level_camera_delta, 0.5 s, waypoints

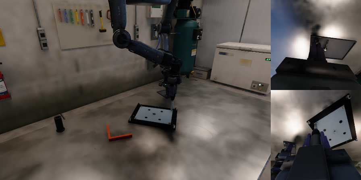R 248 452 967, 1 100 0, -61 0 -79, 32. L 277 589 1225, 10 99 5, -43 -1 90, 5. Base. Camera 608, 0 40 92, 100 1 0

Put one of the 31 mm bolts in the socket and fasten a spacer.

R500502500501500500490 L500480500500500500495 B500500500
